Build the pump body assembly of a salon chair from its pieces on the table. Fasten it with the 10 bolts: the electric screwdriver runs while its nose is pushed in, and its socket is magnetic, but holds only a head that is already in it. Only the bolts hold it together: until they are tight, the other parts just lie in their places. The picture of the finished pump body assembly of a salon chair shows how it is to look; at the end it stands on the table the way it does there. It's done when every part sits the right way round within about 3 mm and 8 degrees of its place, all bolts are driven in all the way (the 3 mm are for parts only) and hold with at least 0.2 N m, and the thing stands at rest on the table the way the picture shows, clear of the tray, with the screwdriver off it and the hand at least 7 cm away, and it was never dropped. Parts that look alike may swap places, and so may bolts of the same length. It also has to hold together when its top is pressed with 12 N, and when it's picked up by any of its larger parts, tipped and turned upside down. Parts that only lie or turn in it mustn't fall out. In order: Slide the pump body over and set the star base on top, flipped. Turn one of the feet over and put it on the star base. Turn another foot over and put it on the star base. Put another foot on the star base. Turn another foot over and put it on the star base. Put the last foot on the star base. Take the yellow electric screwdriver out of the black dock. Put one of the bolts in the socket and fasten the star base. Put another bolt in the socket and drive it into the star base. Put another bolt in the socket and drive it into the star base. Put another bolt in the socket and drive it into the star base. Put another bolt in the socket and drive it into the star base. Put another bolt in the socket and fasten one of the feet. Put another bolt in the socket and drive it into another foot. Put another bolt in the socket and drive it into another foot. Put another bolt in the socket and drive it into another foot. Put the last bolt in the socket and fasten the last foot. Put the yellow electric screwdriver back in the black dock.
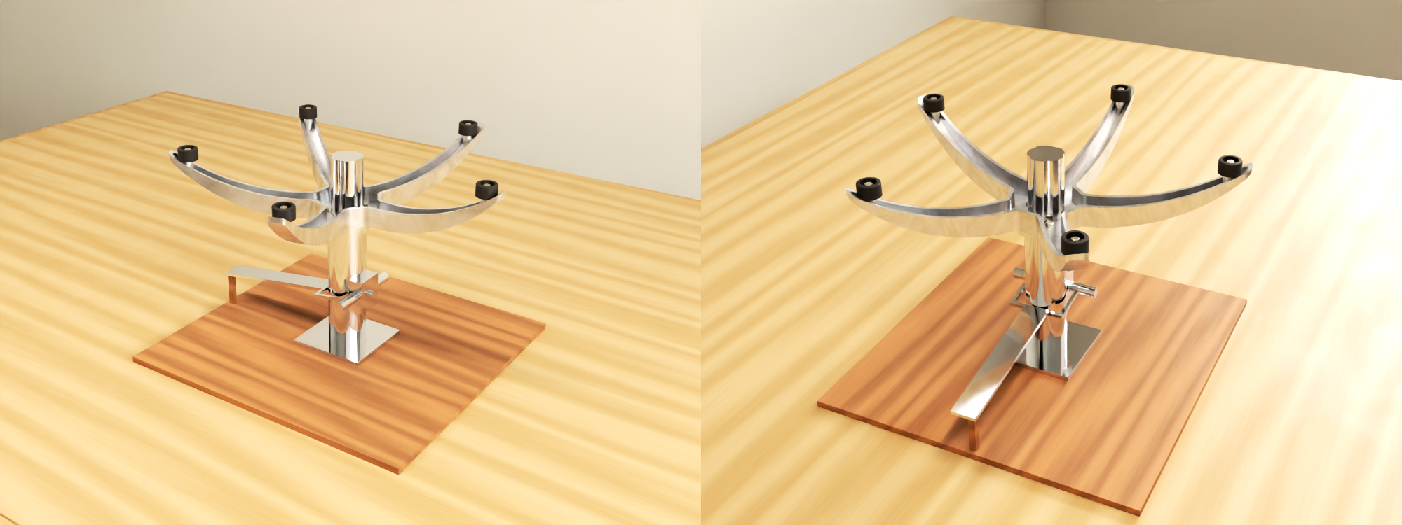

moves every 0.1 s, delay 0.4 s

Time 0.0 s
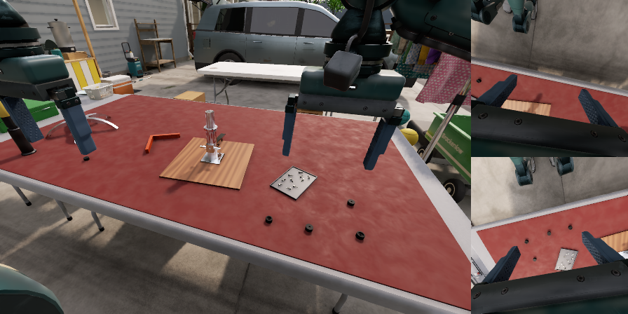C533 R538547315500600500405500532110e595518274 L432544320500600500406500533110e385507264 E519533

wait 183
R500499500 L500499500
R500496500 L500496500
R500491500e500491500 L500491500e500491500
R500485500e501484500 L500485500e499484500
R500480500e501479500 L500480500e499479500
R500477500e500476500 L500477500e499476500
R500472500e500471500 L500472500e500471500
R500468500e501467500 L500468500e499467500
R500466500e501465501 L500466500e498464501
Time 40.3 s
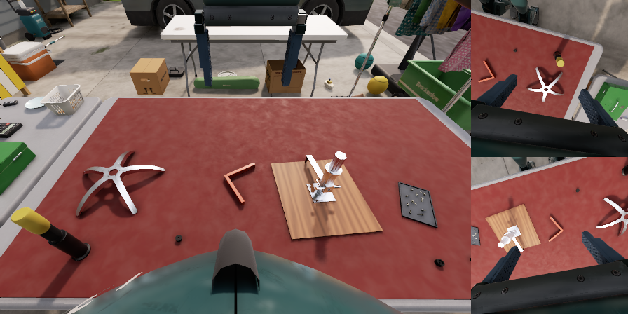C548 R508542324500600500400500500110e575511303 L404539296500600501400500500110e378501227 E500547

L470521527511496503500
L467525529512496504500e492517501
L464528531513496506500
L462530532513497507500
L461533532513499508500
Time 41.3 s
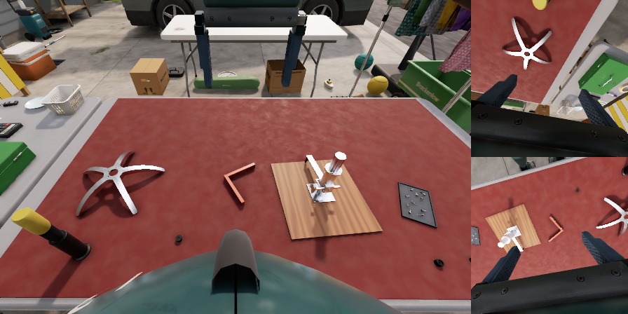C548 R508542324500600500400500500110e575512303 L375561322487592536401491487110e371517228 E500547

L496547531511517516500
L507546531511520516500
L512542527511520514500
L512535522511518510500
L513531517511516507500
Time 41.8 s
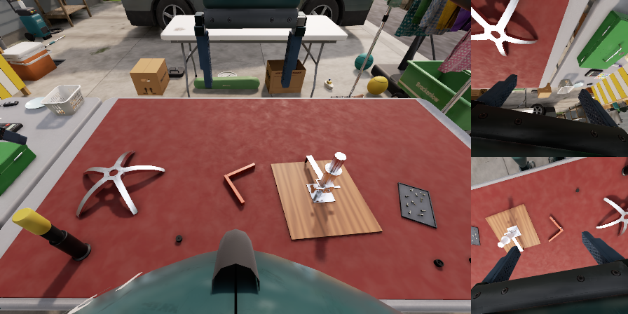C548 R508542324500600500400500500110e575512303 L361583339474578558404471496110e368531233 E500547

L518532511509517504500e501513509
L526534506506521503500
L535529507505526505500e502511512
L545522512505532510500
L554507521508539515500
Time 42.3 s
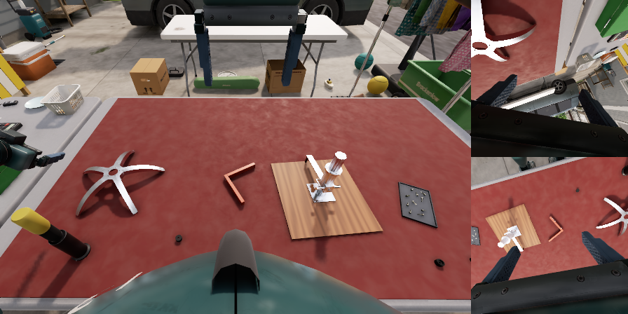C548 R508541324500600500400500500110e575511303 L366603352482559579416450518110e368544239 E500547

L558505519508542519500e506514526
L557505514507542521500
L552512506505541522500
L545513501504540523500
L538519495501539524500
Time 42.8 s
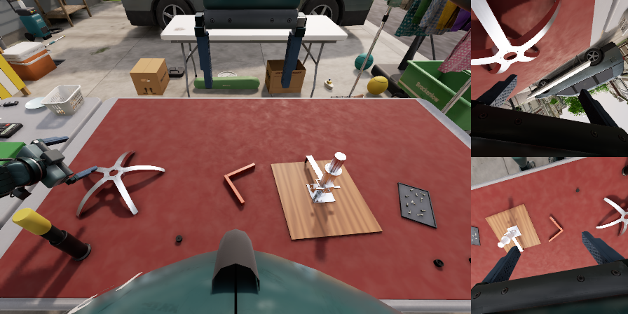C548 R508542324500600500400500500110e575512303 L386616358518549585442435550110e370551247 E500547

L527520493499537524500
L517520491498535524500
L507519490497532524500
L498517490496528524500
L491513492495526524500
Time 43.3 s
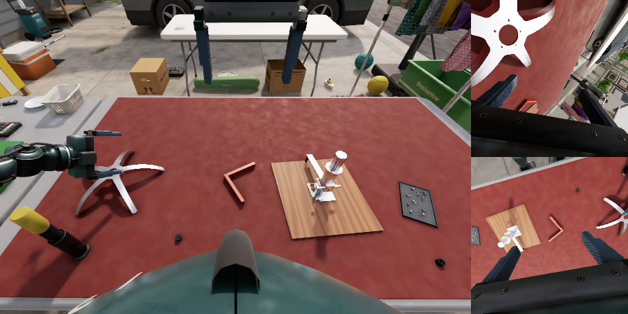C548 R508541324500600500400500500110e575511303 L412621361554558561517422560110e374554261 E500547

L485509494494523523500
L481505496494520522500e512496517
L478502497494517521500
L477499498494514520500
L478497500495512518500
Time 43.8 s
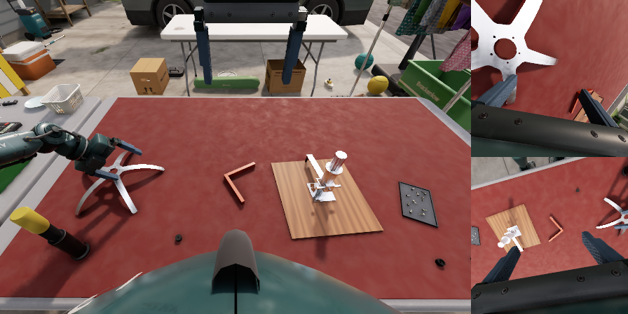C548 R508541324500600500400500500110e575511303 L415630356547584526576446536110e381552274 E500547

L479494501496510515500
L482493501496508513500
L485493501496506511500
L489495501497504508500
L493497500499502505500
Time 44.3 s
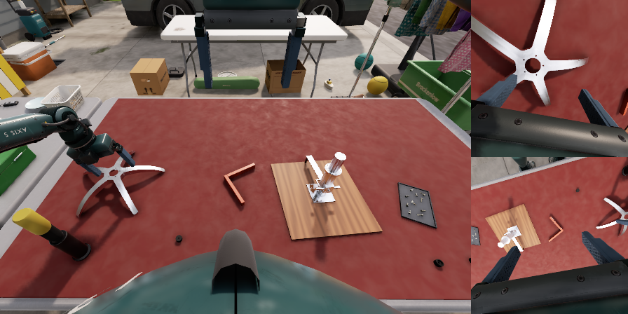C548 R508542324500600500400500500110e575512303 L404632355518598506597481513110e386550282 E500547

L497498500
hold
hold
hold
hold
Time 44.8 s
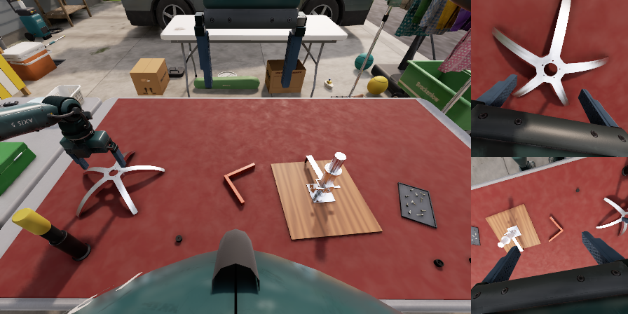C548 R508542324500600500400500500110e575512303 L396629355501600500600499504110e388548285 E500547

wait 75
R501501500500501500460 L500501500500500500480
R505504501500504500460 L500504500
R510508503500509500460e511497495 L500509500
R517512506500514500462e518490490 L500514500
R523516508500520500500e524490488 L500519499500500500495
R530521509500526500500 L500522500
R535526511500530500500 L500524500
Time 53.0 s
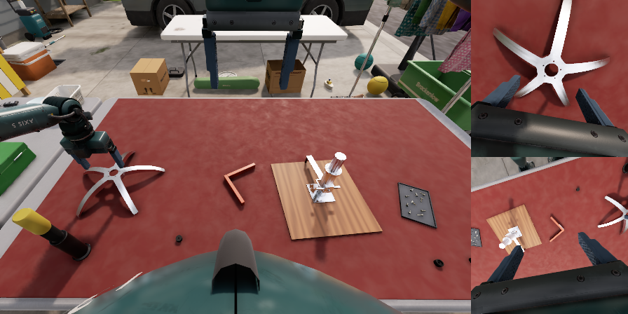C548 R509543324500600500400500504093e576512303 L396630355501600500600499504095e389548285 E500547

R537529514500532500500 L501523501
R536528515500533500500 L501521500500500500494
R537529513500533500500e527511490 L500517500
R539528512500533500500 L500512500
R539527512500533500500 L500507500
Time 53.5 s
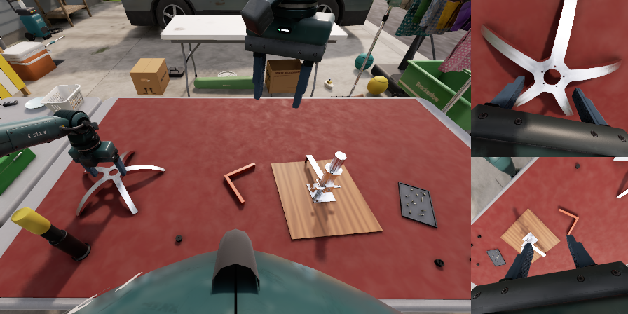C548 R523554329500600500411500546060e589511298 L396641355501600500600499504086e391553287 E500547

R539527512500534500500 L500504500
R540529512500534500500
R540530512500533500500 L500500500500500500460
R540530512500533499500 L500500500500500500460
R539529512500533499500e515510489 L500500500500500500460
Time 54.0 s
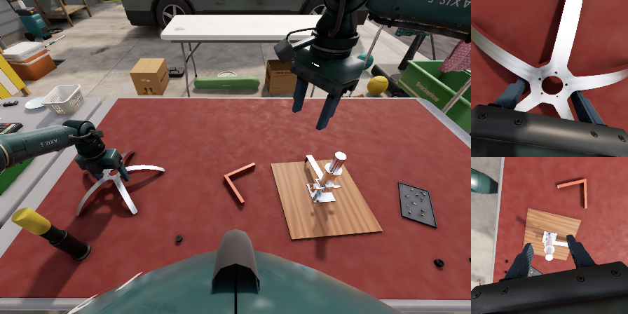C548 R543569336500600499454500589060e603518293 L396648355501600500600499504080e394558289 E500547

R537528512501532500500 L500500500500500500460
R535528511501530500500 L500500500500500500490
R529528510500526500500 L500500500500500500490
R522525508500520500500 L500499501500500500490
R515520506500513500500 L500496501
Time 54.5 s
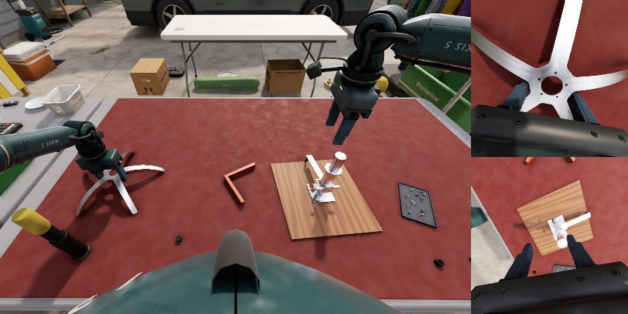C548 R564584342500600499514501599060e613525287 L396648355501600500600499503065e394558289 E500547

R510514504500508500500 L499491501
R505509502 L499485500
R502506500 L499480499
L499479499
L500482499
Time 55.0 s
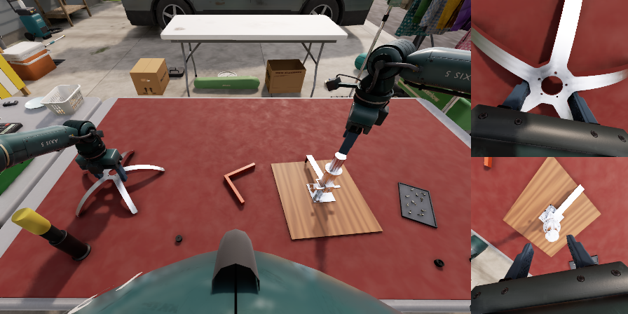C548 R576597346500600499549501587060e617531284 L397647355501600500600499503065e394558289 E500547

L501487500
L500492500
L500495500
hold
hold
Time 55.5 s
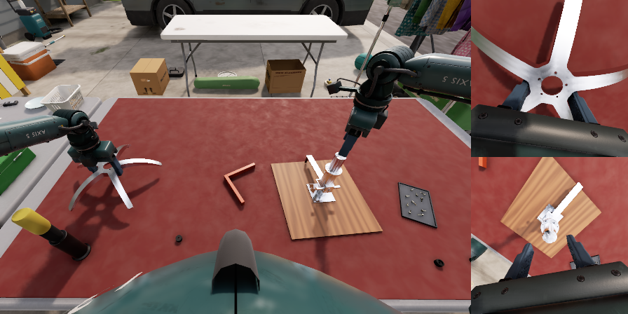C548 R577599346500600499551501586060e617532284 L396638355500600500600500503065e391553287 E500547

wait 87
R500500500500500500496
R501502500 L503498500500500499500
R501506500 L507495499500500498500
R502512500 L514491497500500495500
R502518500500500500494 L520487495500500492500
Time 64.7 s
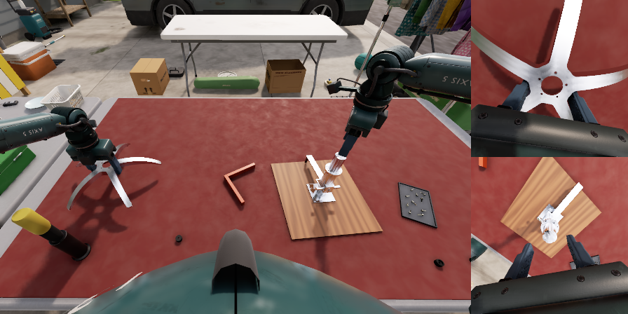C548 R577599346500600499551501586060e617532284 L396637355501600500600499503065e390552286 E500547

R502524499 L526483491500500490500
R501527499501500499494 L533478489500500487500
R501527499e497507503 L538474488500500485500
R501524500500500500500 L541473487500501484500e490494488
R501518501e498506503 L543472487500501484500
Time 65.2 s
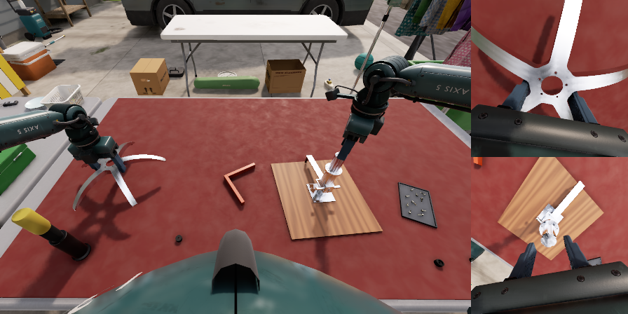C548 R578605346500600499551501586050e617534284 L403633353509600500600491503065e389551285 E500547

R500511501500500501460 L545469489501500484500
R500507499500500500460 L544472488500500484500
R499501501501500500465 L543471490500501484500
L540473491500501484500
R501500502 L540474490500501484500
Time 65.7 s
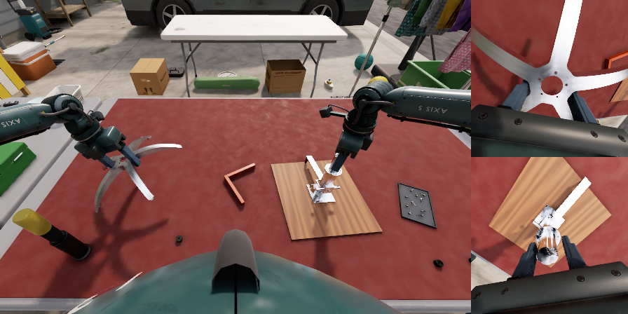C548 R578618346500600499551501586039e616538286 L424620347535594500594465502064e383548279 E500547

R501499502 L538473490500500484500
R501497502 L538472490500500484500
R500496501 L537472491500501484500
R498496499 L537471490500501484500
R495496494 L539471489501500483500
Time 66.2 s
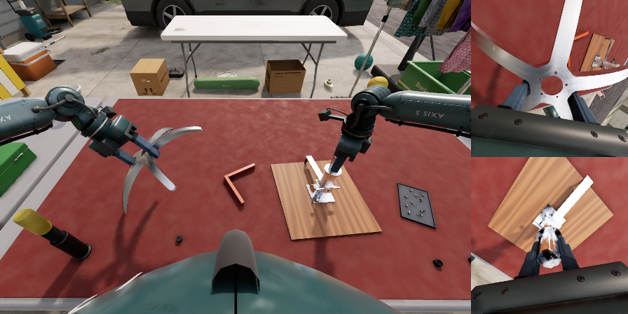C548 R578619346500600500551500586030e616539286 L446606341560580499580440502064e381548275 E500547

R491496488 L541471489501500483500
R487497481 L541472488501501484500
R483497477 L540472485500501484500
R481497475 L539472484500500484500e502505504
R480497473e504497495 L539470484501500484500
